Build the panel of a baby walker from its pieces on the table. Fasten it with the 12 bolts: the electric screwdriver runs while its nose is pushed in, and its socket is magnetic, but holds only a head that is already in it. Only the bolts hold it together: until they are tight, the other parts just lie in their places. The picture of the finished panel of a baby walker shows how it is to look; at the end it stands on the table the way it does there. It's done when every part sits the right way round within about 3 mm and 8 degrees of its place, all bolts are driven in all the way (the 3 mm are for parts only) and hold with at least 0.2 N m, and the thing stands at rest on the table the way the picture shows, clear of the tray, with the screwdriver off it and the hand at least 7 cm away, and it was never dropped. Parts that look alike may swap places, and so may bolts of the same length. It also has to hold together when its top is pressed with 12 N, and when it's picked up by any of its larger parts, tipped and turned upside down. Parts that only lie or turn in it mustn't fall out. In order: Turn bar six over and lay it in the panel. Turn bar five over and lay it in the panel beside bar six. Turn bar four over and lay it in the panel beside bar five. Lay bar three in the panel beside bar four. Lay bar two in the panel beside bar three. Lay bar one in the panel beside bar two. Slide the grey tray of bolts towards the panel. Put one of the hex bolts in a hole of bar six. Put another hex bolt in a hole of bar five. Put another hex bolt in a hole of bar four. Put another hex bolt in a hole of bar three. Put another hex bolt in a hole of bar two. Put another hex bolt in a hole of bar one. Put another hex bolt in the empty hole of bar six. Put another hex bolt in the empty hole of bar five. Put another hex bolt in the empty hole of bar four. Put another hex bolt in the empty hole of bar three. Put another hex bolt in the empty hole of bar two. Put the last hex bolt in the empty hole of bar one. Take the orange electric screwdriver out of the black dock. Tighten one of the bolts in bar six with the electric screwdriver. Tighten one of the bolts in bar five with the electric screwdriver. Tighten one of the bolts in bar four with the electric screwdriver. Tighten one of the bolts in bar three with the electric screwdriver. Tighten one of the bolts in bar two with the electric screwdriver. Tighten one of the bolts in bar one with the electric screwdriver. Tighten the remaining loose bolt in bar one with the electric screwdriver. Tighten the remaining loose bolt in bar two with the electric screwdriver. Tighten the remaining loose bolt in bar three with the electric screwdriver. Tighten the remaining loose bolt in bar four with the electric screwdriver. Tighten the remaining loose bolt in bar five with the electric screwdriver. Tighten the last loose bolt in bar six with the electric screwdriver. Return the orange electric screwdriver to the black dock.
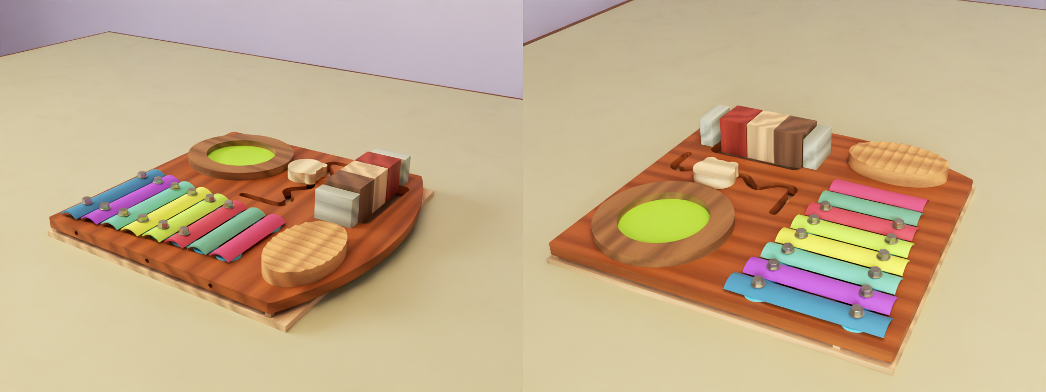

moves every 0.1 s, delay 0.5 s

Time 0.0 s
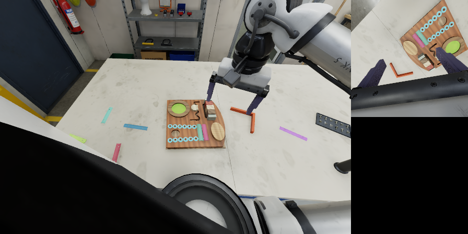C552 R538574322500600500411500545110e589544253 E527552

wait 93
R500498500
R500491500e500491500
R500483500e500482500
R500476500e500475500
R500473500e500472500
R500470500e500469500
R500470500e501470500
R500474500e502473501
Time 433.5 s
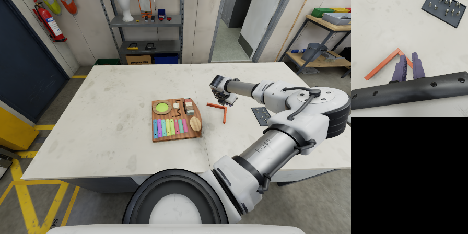C552 R584643388557578525560481422013e573556295 E500552

R539519493510501494500
R527519498507501496500
R516517501e501516501
R507511502
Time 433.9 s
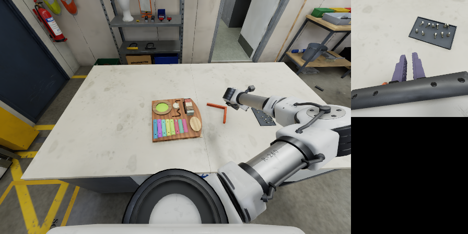C552 R607646386568563537553492415013e579563287 E500552

R502505501
hold
hold
hold
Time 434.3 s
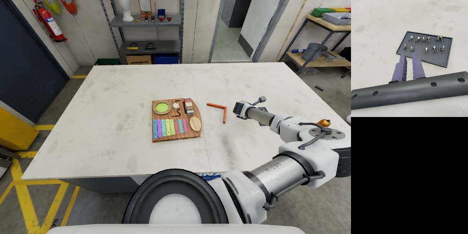C552 R622654384573553543551500414013e581573284 E500552

hold
hold
hold
hold
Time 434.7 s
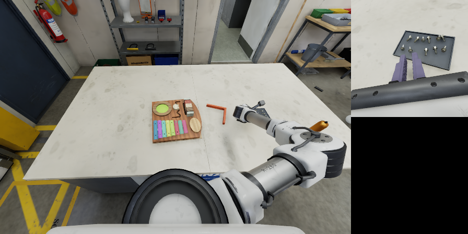C552 R623658384573553543551500414013e581576284 E500552

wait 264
R502501501
R507503503
R512506506500499500500
R515509508
R514510508
R509509505
R506506503
R503503502
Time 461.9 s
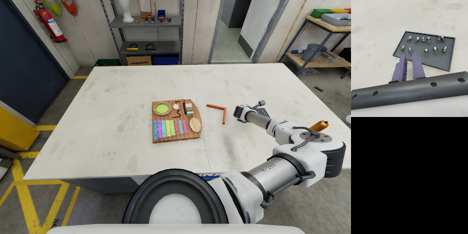C552 R625659385573553543551500414013e581578285 E500552

R502502501
hold
hold
R499500500500500500497
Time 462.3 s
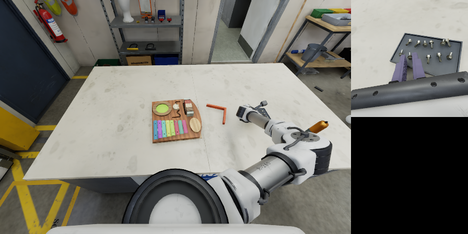C552 R630663388573553544552500414013e580582287 E500552

hold
R500500500
R501500501
R502500501
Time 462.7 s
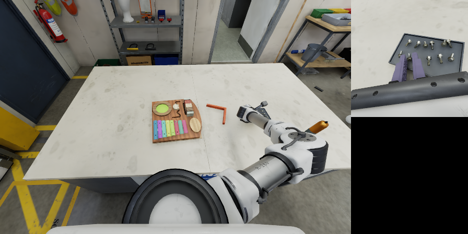C552 R631663388573553544552500414013e579582288 E500552

R502501501
hold
R501500500
R501499500500500500497
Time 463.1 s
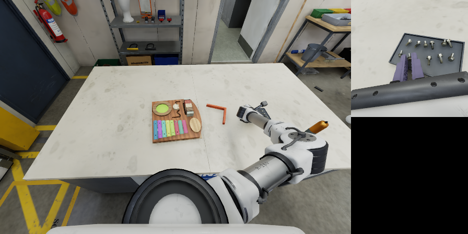C552 R631663389573553544552500414010e579583288 E500552

hold
hold
R500500500500500500505
R500500500500500500507
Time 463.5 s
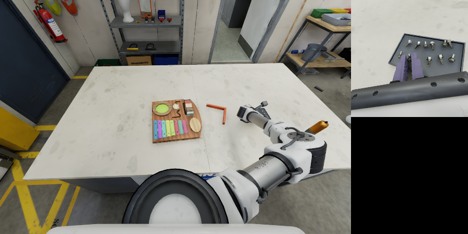C552 R632664389573553544552500414010e579583288 E500552

hold
hold
hold
hold
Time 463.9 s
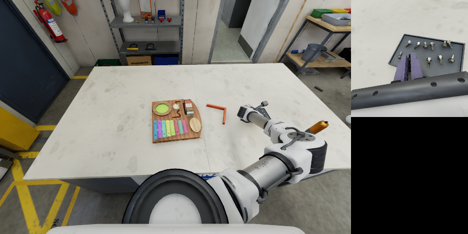C552 R632664389573553544552500414008e579583288 E500552

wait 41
R500499500
R500493500
R499485499
R495477499499499501500e502478496
R487475499497497502500
R470483498492495504500
R453497495488492507500e498472500
R444498495486491508500
R443497493486490509500
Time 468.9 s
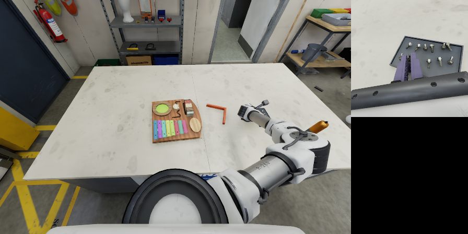C552 R631660388573553544552500414008e580578287 E500552

R442496492486490509500e493472505
R441500491485491509500e495484504
R440500492485491509500e497492504
R440499492485490509500
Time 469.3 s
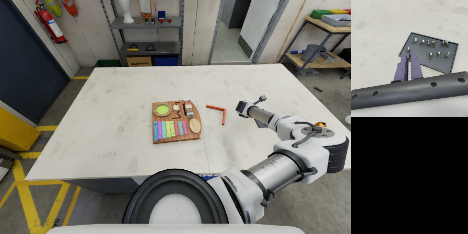C552 R617655387565563543559493420008e580567286 E500552

R441499491486490509500
R441500491486490509500
R441499492486490509500
R439498493485490508500
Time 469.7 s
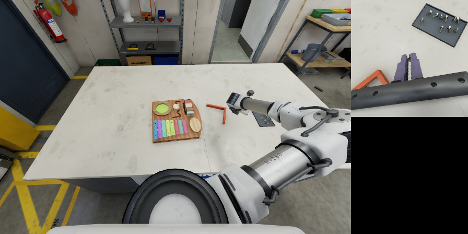C552 R590653383549580535572486432008e578559287 E500552

R439498492485491508500
R440497492485491509500
R442496491486490509500
R443496490486490509500
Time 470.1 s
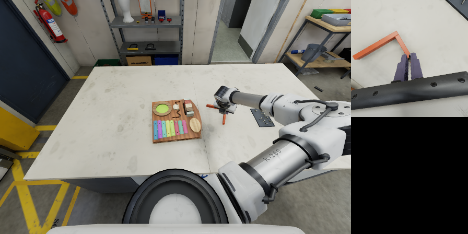C552 R569653380536590526582483445008e575556292 E500552

R444495490486490509500
R445493490486491508500
R445493490486491508500
R444496490486491508500
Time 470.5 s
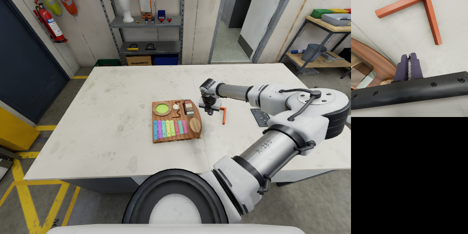C552 R541651377521598508591484462008e570556301 E500552

R443497491486490509500
R446499492486491508500
R456505494489493507500
R469513497492495505500
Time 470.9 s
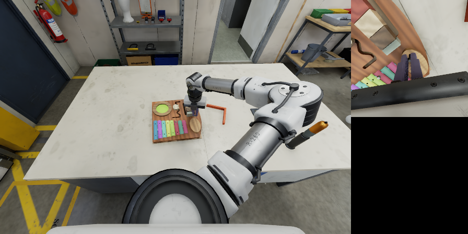C552 R520649373510599493596488476008e563558310 E500552

R483517499
R493516499
hold
R500503500
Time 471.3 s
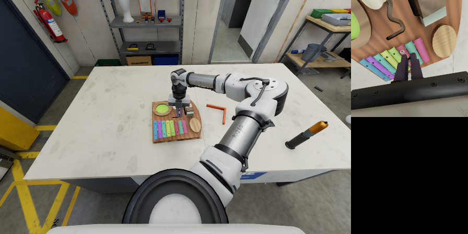C552 R498648369501596474600496491008e553565321 E500552

hold
hold
hold
hold
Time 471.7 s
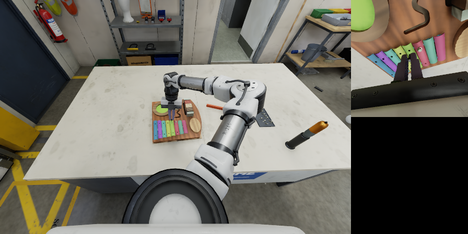C552 R491655369499595469600499494008e550569324 E500552

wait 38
R500501500
R501504499
R501505499
R501504500
R500503501
hold
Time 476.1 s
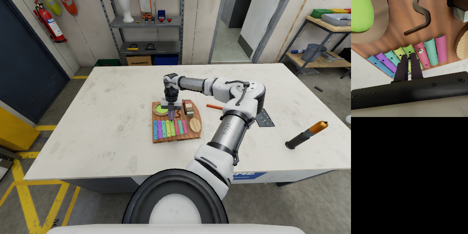C552 R491655369499595469600499494008e550569324 E500552

R499502500
hold
R500502500
hold
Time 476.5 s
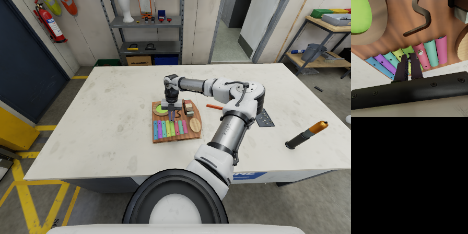C552 R491657369499595469600499494008e550570324 E500552

R500502500
R500502501
R500503501
R500502500
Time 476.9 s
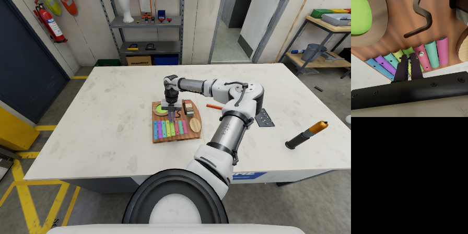C552 R491657369499595469600499494008e550571324 E500552

R500502499
R500502499
R500502499
R500502500
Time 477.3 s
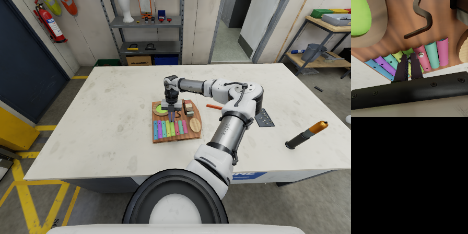C552 R491658369499595469600499494008e550571325 E500552

R500502500
hold
hold
R500500500
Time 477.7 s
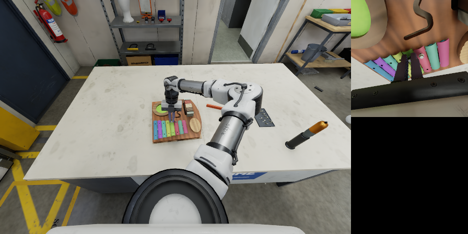C552 R491659369499595469600499494008e550572325 E500552

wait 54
R500500500500499500515
R500501500500499500506
R500501500500500500500
R500500500
hold
hold
hold
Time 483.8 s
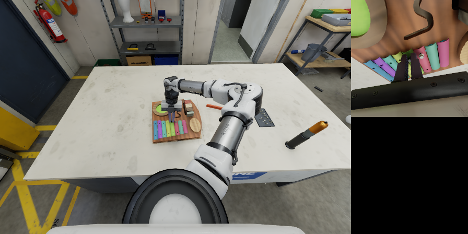C552 R491659369499595469600499495016e550572325 E500552

R500496500
R500489500
R503481500
R507476502501501499500
R520476505505504496500
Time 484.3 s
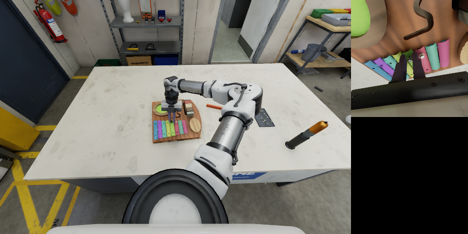C552 R491659369499595469600499494014e550572325 E500552

R536479507509508493500
R546482508511510492500
R549484509512511492500
R549486510512511491500
